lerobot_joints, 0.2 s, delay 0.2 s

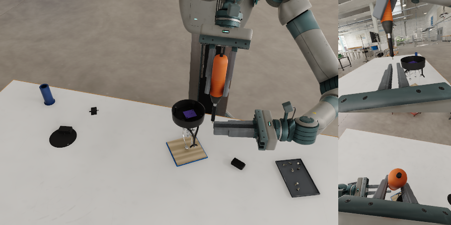R joints 112 6 -94 98 -104 86 -87, 650 88 1133, 57 0 -82, 0 -100 0, 36. L joints 34 41 -37 95 -50 50 -74, 632 105 974, 18 -98 -3, -98 -18 0, 15. Torso joints 689. Base. Camera 1274 125 1626, -71 -19 -68, -26 97 -1
{"right_j1.pos": 112.1, "right_j2.pos": 5.9, "right_j3.pos": -94.3, "right_j4.pos": 98.2, "right_j5.pos": -103.7, "right_j6.pos": 86.1, "right_j7.pos": -87.0, "right_grip.pos": 28, "left_j1.pos": 34.5, "left_j2.pos": 41.4, "left_j3.pos": -36.6, "left_j4.pos": 95.4, "left_j5.pos": -49.9, "left_j6.pos": 49.9, "left_j7.pos": -74.1, "left_grip.pos": 12, "t1.pos": 689.2, "forward.pos": 0.0, "left.pos": 0.0, "turn_left.pos": 0.0}

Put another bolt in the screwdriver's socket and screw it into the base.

{"right_j1.pos": 113.9, "right_j2.pos": 14.2, "right_j3.pos": -93.8, "right_j4.pos": 108.2, "right_j5.pos": -102.5, "right_j6.pos": 87.1, "right_j7.pos": -85.6, "right_grip.pos": 21, "left_j1.pos": 32.0, "left_j2.pos": 43.7, "left_j3.pos": -39.2, "left_j4.pos": 106.0, "left_j5.pos": -53.3, "left_j6.pos": 41.6, "left_j7.pos": -69.3, "left_grip.pos": 7, "t1.pos": 688.4, "forward.pos": 0.0, "left.pos": 0.0, "turn_left.pos": 0.0}
